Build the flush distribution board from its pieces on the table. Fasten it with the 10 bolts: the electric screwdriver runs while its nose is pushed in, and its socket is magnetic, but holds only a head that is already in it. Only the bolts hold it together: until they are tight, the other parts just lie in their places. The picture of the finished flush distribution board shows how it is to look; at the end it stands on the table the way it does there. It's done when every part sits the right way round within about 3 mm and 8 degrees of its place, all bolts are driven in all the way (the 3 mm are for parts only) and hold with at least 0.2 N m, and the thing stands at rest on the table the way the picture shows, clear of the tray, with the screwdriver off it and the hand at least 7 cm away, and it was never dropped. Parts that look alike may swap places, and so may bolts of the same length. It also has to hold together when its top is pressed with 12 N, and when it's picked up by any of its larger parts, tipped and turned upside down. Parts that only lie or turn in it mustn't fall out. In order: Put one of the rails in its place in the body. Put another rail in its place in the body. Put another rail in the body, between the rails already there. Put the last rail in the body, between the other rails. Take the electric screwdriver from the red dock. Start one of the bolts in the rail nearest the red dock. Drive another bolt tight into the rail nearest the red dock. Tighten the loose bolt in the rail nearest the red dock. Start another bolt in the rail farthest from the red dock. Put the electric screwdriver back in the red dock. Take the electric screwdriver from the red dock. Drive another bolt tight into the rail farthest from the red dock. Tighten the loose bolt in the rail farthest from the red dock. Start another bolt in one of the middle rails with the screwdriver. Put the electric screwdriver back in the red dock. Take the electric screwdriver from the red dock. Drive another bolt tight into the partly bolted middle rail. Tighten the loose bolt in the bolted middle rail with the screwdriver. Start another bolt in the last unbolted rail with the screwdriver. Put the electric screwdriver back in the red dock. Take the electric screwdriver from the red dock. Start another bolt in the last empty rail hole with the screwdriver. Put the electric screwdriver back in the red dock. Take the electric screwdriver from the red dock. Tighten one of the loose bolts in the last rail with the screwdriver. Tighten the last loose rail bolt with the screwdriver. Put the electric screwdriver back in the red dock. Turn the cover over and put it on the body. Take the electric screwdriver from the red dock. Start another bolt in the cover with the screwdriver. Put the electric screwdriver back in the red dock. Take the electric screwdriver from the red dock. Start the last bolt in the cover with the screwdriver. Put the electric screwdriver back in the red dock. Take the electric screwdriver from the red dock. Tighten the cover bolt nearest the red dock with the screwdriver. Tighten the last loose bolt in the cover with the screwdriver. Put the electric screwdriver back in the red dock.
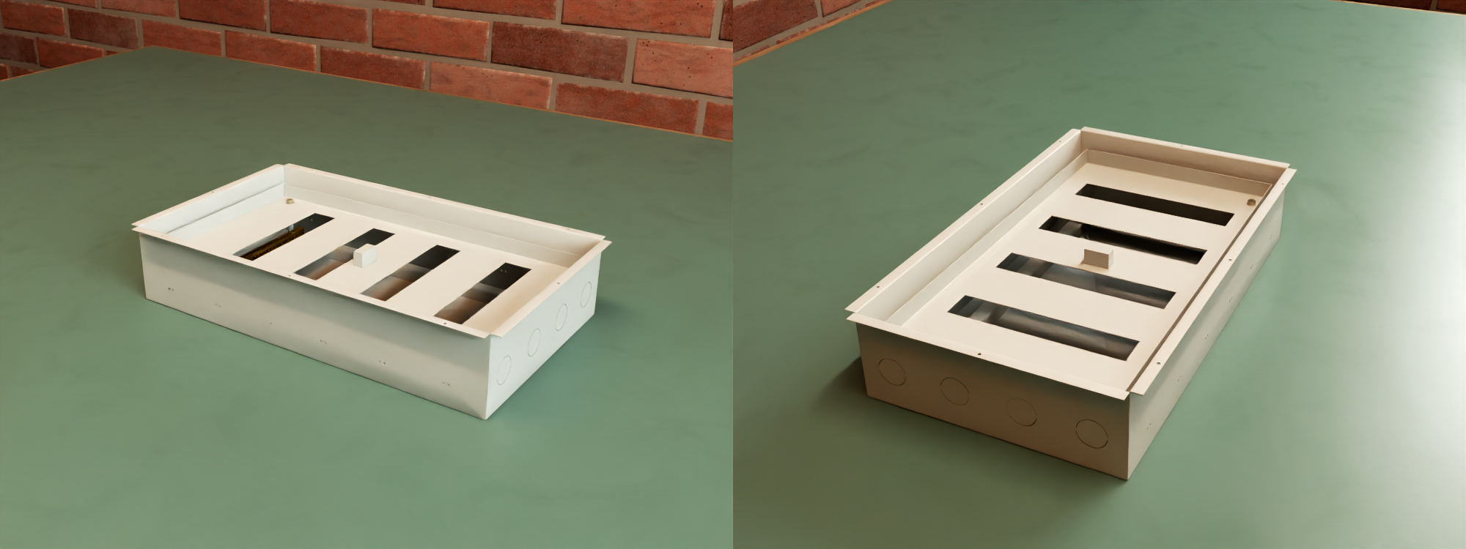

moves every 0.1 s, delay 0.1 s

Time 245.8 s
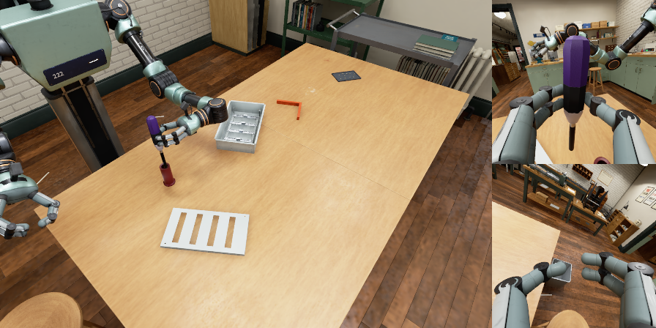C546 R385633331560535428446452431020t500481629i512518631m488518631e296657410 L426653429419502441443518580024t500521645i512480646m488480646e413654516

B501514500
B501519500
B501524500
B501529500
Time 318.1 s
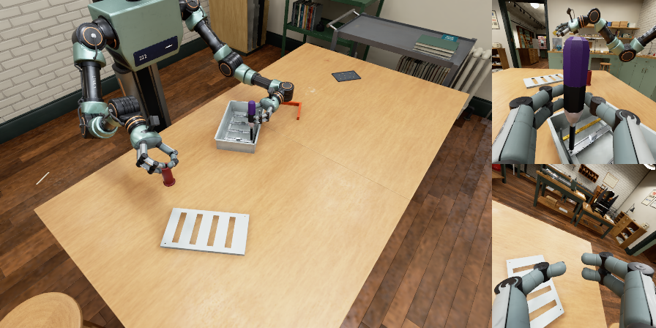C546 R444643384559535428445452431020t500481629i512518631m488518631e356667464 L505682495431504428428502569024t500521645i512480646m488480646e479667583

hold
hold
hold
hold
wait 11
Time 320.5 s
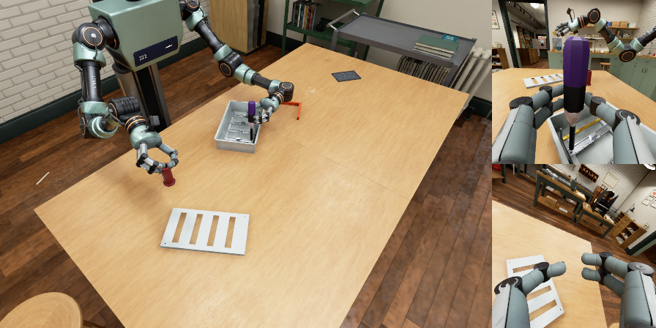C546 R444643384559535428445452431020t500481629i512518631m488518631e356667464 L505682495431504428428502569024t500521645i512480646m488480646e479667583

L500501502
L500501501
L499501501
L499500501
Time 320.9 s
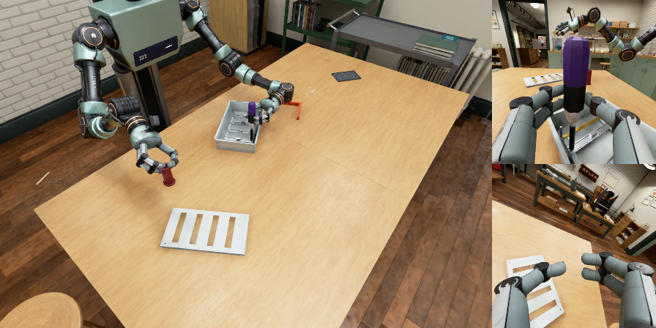C546 R444643384559535428445452431020t500481629i512518631m488518631e356667464 L505684496431504428428502569024t500521645i512480646m488480646e480667583

hold
hold
L499498501
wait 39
L499499501
L499500501
L499500501
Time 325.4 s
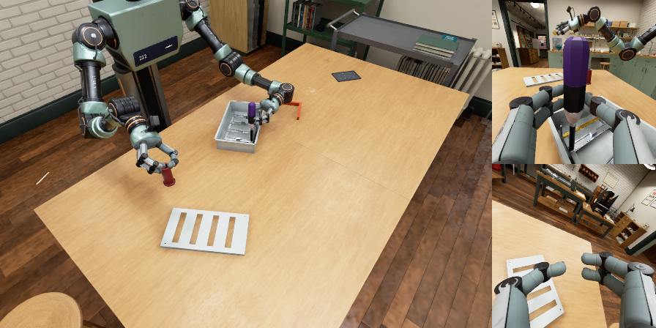C546 R444643384559535428445452431020t500481629i512518631m488518631e356667464 L505684496431504428428502569024t500521645i512480646m488480646e480667583

L499500500
hold
L499500501
hold
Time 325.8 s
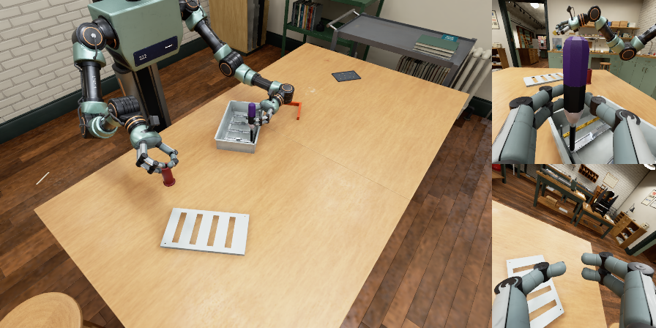C546 R444643384559535428445452431020t500481629i512518631m488518631e356667464 L505685495431504428428502569024t500521645i512480646m488480646e480666582

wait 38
L499498501
L499497502
hold
L499496501
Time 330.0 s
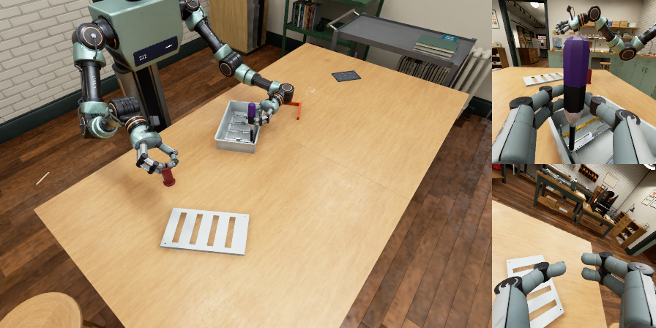C546 R444643384559535428445452431020t500481629i512518631m488518631e356667464 L505685496431505428428502569024t500521645i512480646m488480646e480667582

hold
hold
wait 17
Li500518494
hold
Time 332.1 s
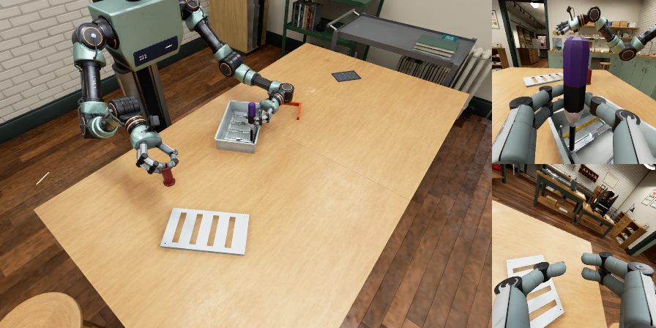C546 R444643384559535428445452431020t500481629i512518631m488518631e356667464 L505684496431504428428502569024t500521645i512480646m488480646e480667583

hold
hold
Li500518493
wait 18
L499499500
L499500500
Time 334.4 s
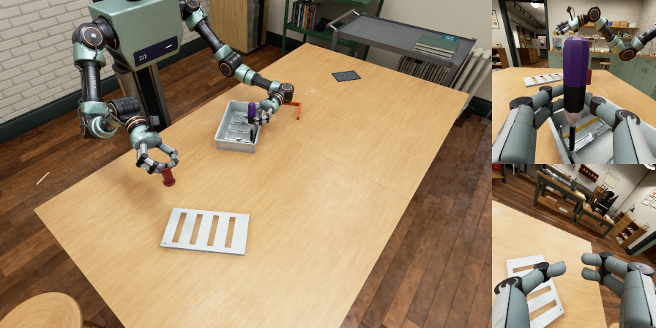C546 R444643384559535428445452431020t500481629i512518631m488518631e356667464 L505684496431504428428502569024t500521645i512480646m488480646e480667583

L499500501
L499501501
hold
hold
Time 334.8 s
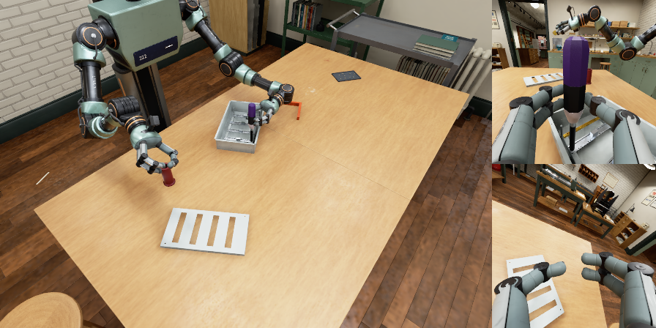C546 R444643384559535428445452431020t500481629i512518631m488518631e356667464 L505685495431504428428502569024t500521645i512480646m488480646e480666582

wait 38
L499501502
L499502502
L500503501
L500504501
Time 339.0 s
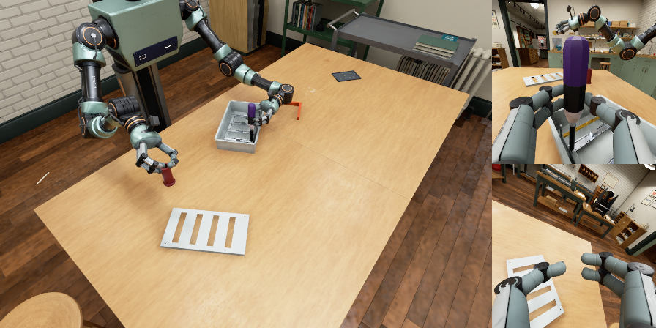C546 R444643384559535428445452431020t500481629i512518631m488518631e356667464 L505685495431504428428502569024t500521645i512480646m488480646e480666582

L499504502
L499504502
hold
hold
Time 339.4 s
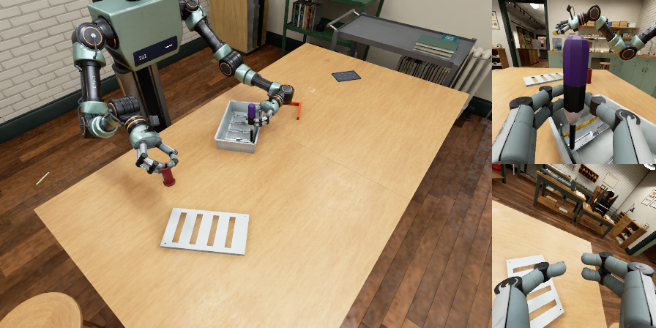C546 R444643384560535428445452431020t500481629i512518631m488518631e356667464 L505686495431504428428503569024t500521645i512480646m488480646e480666582

hold
hold
hold
hold
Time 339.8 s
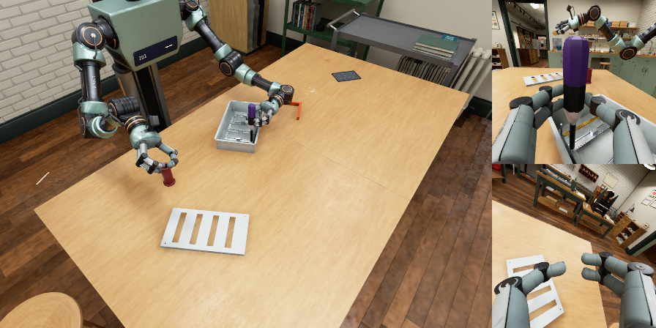C546 R444643384559535428445452431020t500481629i512518631m488518631e356667464 L505686495431504428428503569024t500521645i512480646m488480646e480666582

hold
hold
hold
hold
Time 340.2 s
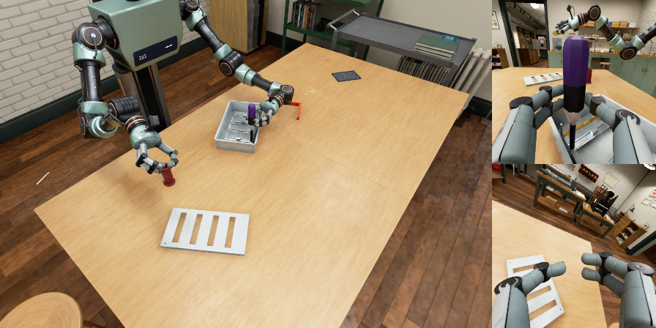C546 R444643384560535428445452431020t500481629i512518631m488518631e356667464 L505686495431504428428503569024t500521645i512480646m488480646e480666582

L499503501
hold
L499502502
L499500502
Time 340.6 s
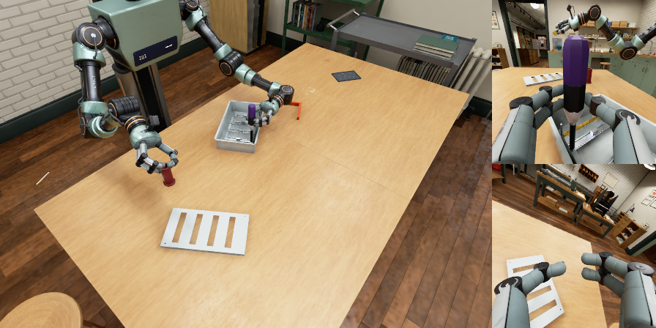C546 R444643384560535428445452431020t500481629i512518631m488518631e356667464 L505686495431504428428503569024t500521645i512480646m488480646e480666582

L499499501
L499498501
L499498501
hold
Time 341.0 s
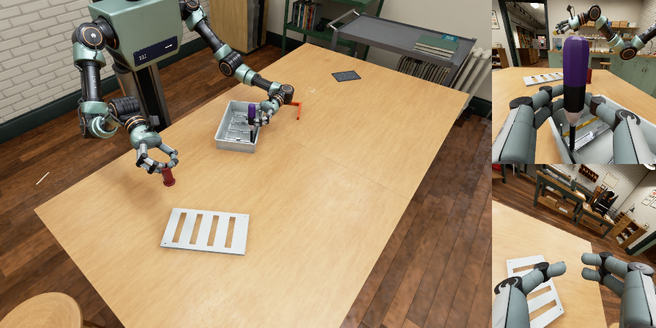C546 R444643384559535428445452431020t500481629i512518631m488518631e356667464 L505685495431504428428502569024t500521645i512480646m488480646e480666582

hold
hold
L499499501
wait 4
L499499501500499500500
L499499501500497500500
L499499502500496500500
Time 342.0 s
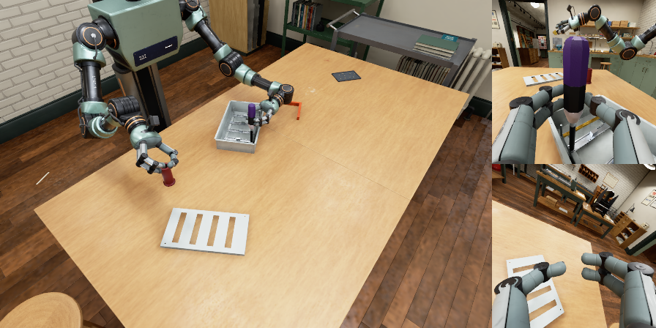C546 R444643384559535428445452431020t500481629i512518631m488518631e356667464 L505685495432504427427502568024t500521645i512480646m488480646e480667582

L499499502500496500500
L499498501
L499498501500501500500
L499498500500502500500
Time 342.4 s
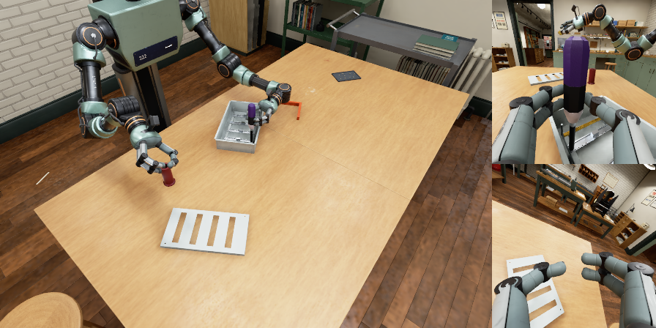C546 R444643384559535428445452431020t500481629i512518631m488518631e356667464 L505685495435505424424502565024t500521645i512480646m488480646e477670585

L499497500500503500500
L499496501
L499495501499501500500
L499494501499501500500
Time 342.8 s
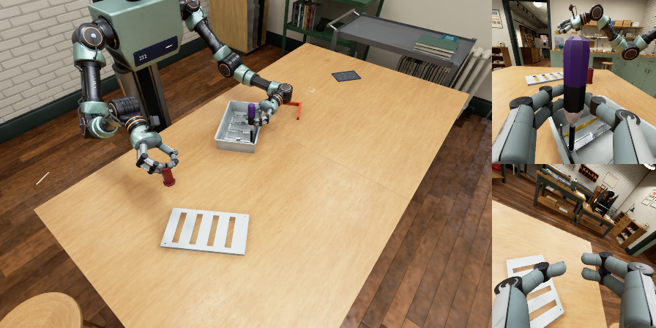C546 R444643384559535428445452431020t500481629i512518631m488518631e356667464 L505685495433505426426502567024t500521645i512480646m488480646e479668584

hold
L499497501
hold
hold
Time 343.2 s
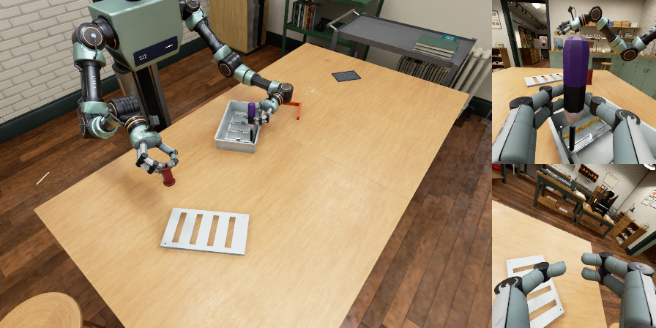C546 R444643384559535428445452431020t500481629i512518631m488518631e356667464 L505684495432504427427502568024t500521645i512480646m488480646e479668583

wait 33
L499498501
L499496501
L499491501
L499484501
L499477501
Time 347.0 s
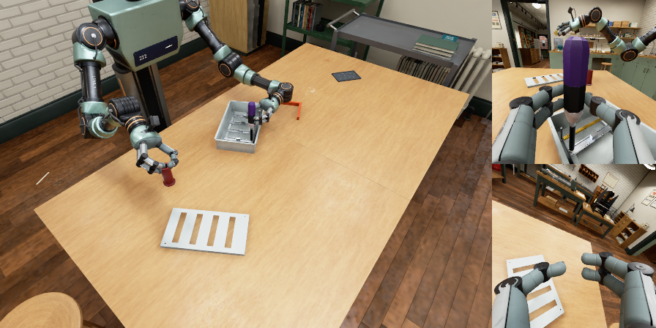C546 R444643384559535428445452431020t500481629i512518631m488518631e356667464 L505682495432504427427502568024t500521645i512480646m488480646e479668583

L498470500501500499500
L498467499
L498470500
L499477501
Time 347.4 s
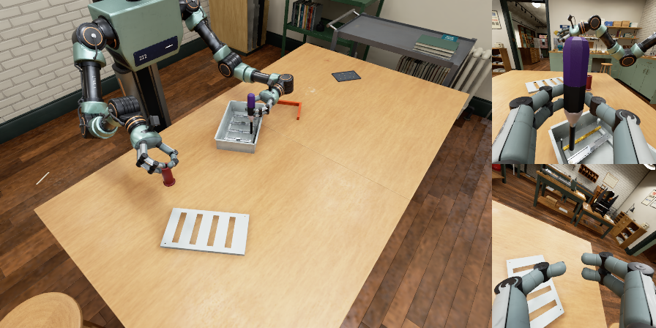C546 R444643384559535428445452431020t500481629i512518631m488518631e356667464 L505671495432506427427502568024t500521645i512480646m488480646e479668585

L500486502499500501500
L501492503
hold
hold
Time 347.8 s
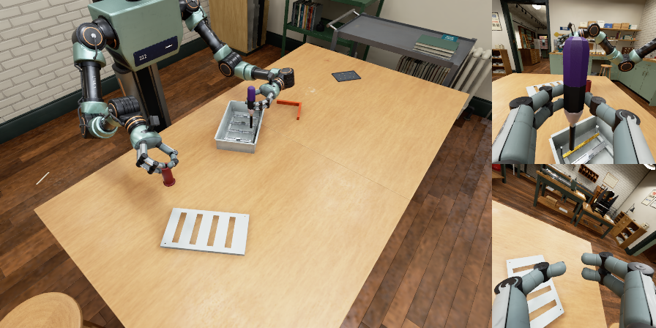C546 R444643384559535428445452431020t500481629i512518631m488518631e356667464 L505665495432505427427502568024t500521645i512480646m488480646e479668585

hold
hold
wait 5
B500501500
B500505500
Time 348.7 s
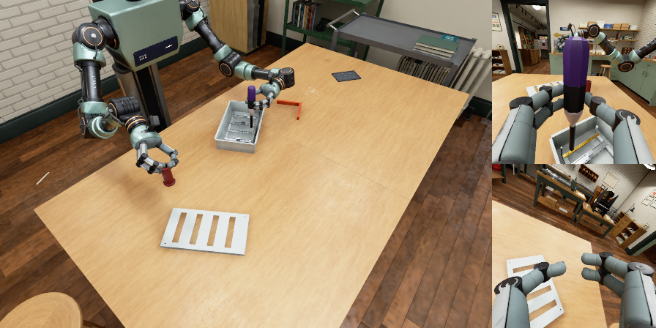C546 R444643384559535428445452431020t500481629i512518631m488518631e356667464 L505665495432505427427502568024t500521645i512480646m488480646e479668585

B500511500
B500519500
B500527500
B500534501
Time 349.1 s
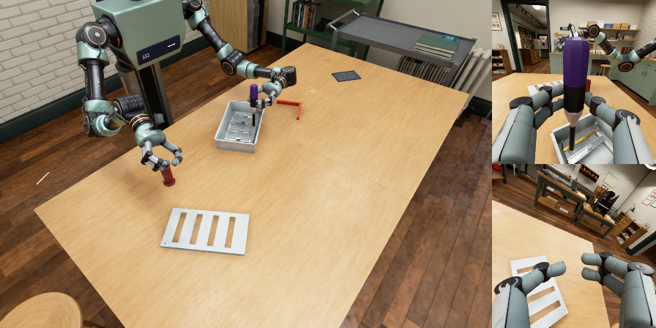C546 R448643388560535428445452431020t500481629i512518631m488518631e359667467 L508665499432505427427502568024t500521645i512480646m488480646e482668588

B500540501
B500545501
B500550501
B500554501
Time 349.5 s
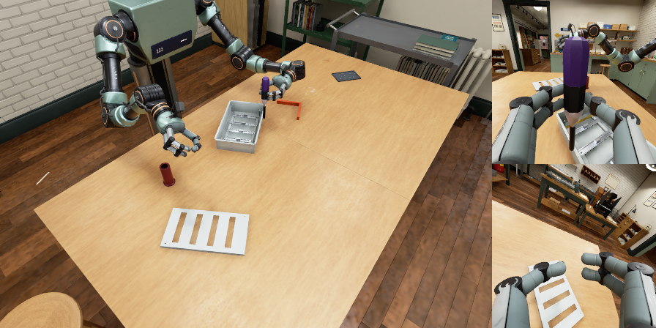C546 R461643403560535428446452431020t500481629i512518631m488518631e370667480 L521665514432505426426502568024t500521645i512480646m488480646e494668602

B500560500
B500565500
B500568501
B500569502
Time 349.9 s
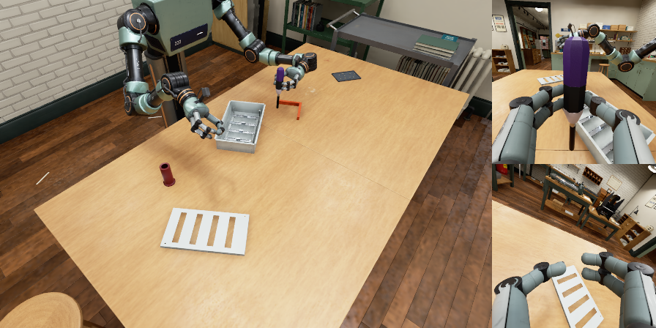C546 R478643423560535428446452431020t500481629i512518631m488518631e387667500 L539665534432505426426502568024t500521645i512480646m488480646e511668621

B500569501
B500571501
B500571501
B500569501
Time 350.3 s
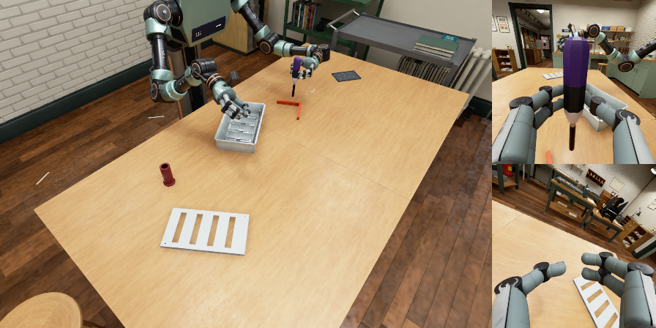C546 R500643447560535428446452431020t500481629i512518631m488518631e408667523 L560665558433505426426502567024t500521645i512480646m488480646e531668645

B500568501
B500567501
L499498501 B500563501
B500558501
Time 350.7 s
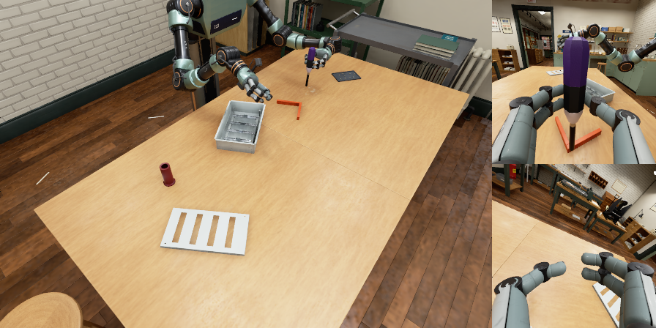C546 R520643470560535428446452431020t500481629i512518631m488518631e428667546 L580665582433505426426502567024t500521645i512480646m488480646e551668669

B500554501
B500550501
B500543500
B500538500
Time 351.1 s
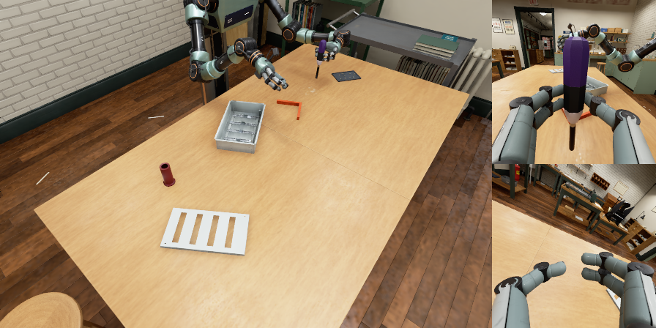C546 R536643488560535429446452431020t500481629i512518631m488518631e445667564 L595665600433505426426502567024t500521645i512480646m488480646e567668687

B500532501
B500524501
B500518500
B500510500
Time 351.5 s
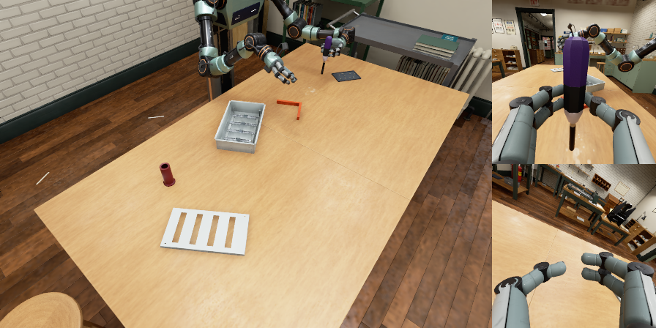C546 R545643498560535429447452431020t500481629i512518631m488518631e454667575 L604665610433505426426502567024t500521645i512480646m488480646e576668698

hold
hold
hold
hold
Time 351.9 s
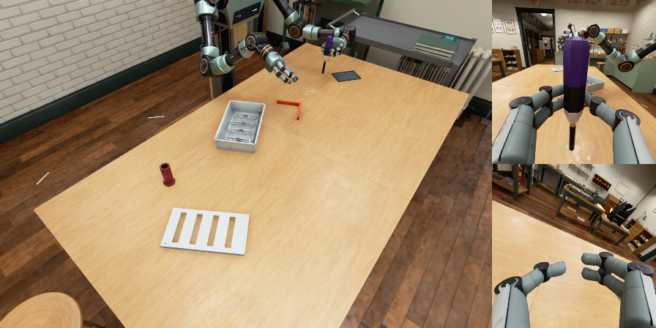C546 R545643499561535429446452431020t500481629i512518631m488518631e456667577 L604665611433505426426502567024t500521645i512480646m488480646e578668700

hold
hold
hold
hold
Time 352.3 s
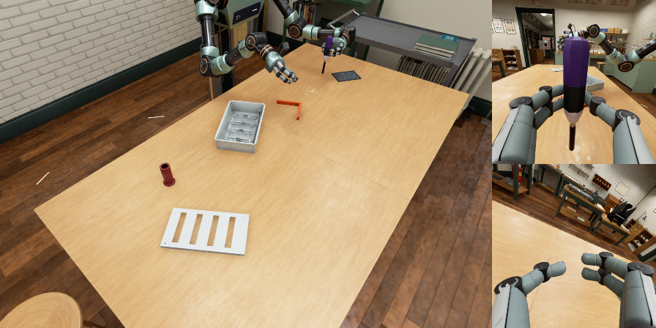C546 R545643499561535429447452431020t500481629i512518631m488518631e456667577 L604665611433505426426502567024t500521645i512480646m488480646e577668700

hold
hold
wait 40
L501499502500499500500
L505500505499497500500
